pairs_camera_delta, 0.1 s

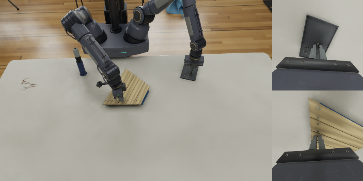R -82 46 1207, 18 62 77, -9 -76 64, 6. L 356 -122 1368, 3 63 78, 99 6 -9, 9. Base. Camera 1011, -4 -63 -77

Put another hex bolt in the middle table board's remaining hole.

R: position x=+0 y=+0 z=+0 grip=-6 | L: position x=+0 y=+2 z=+1 rotation rx=+0.0 ry=+0.0 rz=-0.1 grip=+1 | base forward=+0 left=+0 turn_left=+0.0
